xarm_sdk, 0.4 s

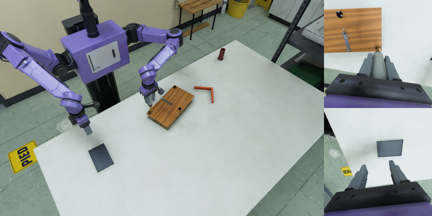R 441 -300 222, 0 -1 -100, 100 0 0, 60. L 470 74 181, 2 1 -100, 3 -100 -1, 32. Base. Camera 1097 -345 1088, -47 38 -79, 63 78 0
right.set_servo_cartesian([440.8, -300.5, 221.6, 179.7, 0.4, 89.9])
right.set_gripper_position(539)
left.set_servo_cartesian([470.4, 74.2, 180.8, -179.7, -1.1, 1.8])
left.set_gripper_position(288)
base.move(0.0, 0.0, 0.0)

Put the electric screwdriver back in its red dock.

right.set_servo_cartesian([441.4, -300.6, 221.2, 179.8, 0.4, 89.9])
left.set_servo_cartesian([470.8, 74.4, 186.5, -179.8, -1.0, 4.9])
left.set_gripper_position(0)
base.move(0.2, 0.0, 0.0)
